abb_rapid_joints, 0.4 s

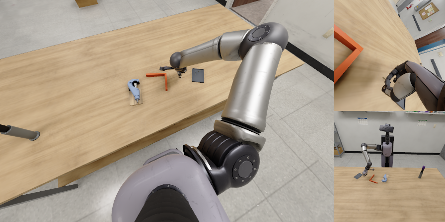R joints 126 44 26 100 70 57 -84, 528 -308 33, -12 -9 -99, 76 -65 -3, 0, tips 15 33 90, 16 45 91, 6 37 58, -8 35 51. Torso joints 667. Base. Head -24 64. Camera 107 -27 559, 40 -18 -90, -41 -91 0
MoveAbsJ [126.4,43.9,25.6,100.1,70.5,57.5,-83.6], vmax, fine, tool0;
g_MoveTo 0.0;
Set_thumb [15.0,33.4,89.9];
Set_index [15.8,44.6,91.1];
Set_middle [5.5,36.5,58.4];
Set_ring [-8.2,35.0,51.2];
Set_torso [667.2];
Set_base [0.0,0.0,0.0];
Set_head [-23.9,64.0];

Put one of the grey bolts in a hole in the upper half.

MoveAbsJ [126.4,40.6,26.6,101.8,67.8,53.6,-91.0], vmax, fine, tool0;
g_MoveTo 0.1;
Set_thumb [14.8,34.5,90.0];
Set_index [15.8,42.8,90.2];
Set_middle [5.5,37.2,57.8];
Set_ring [-8.2,34.9,50.6];
Set_head [-23.8,64.0];
